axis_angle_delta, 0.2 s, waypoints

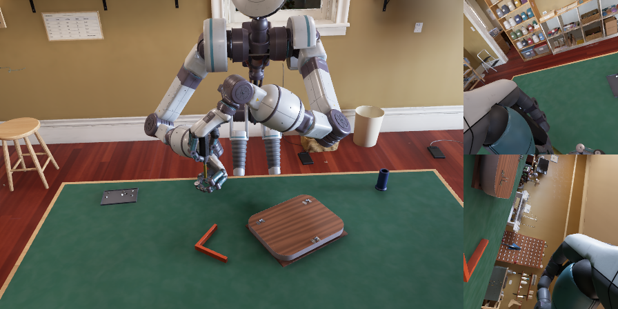R 662 -252 932, 80 -57 -21, 61 75 27, 0, tips 24 50 133, 28 65 135, 9 55 83. L 659 -231 1089, -6 -4 -100, -52 85 0, 21, tips 24 -38 153, 35 -78 154, 8 -80 154. Base. Camera 1793 -144 1795, -85 0 -53, 2 100 -3

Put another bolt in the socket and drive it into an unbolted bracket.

right position: 0.1 0.3 -0.1; rotation: -0.58 -0.26 0.77 2.7; thumb: 0.1 0.2 -0.1; index: 0.0 -0.2 -0.1; middle: 0.0 0.0 0.0
left position: 0.2 -1.8 -2.6; rotation: 0.22 -0.51 -0.83 5.1; gripper: 0.6; thumb: 0.1 -2.7 -1.0; index: -0.2 1.2 -0.4; middle: 0.0 1.2 -0.5
base: 0.0 0.0 0.0
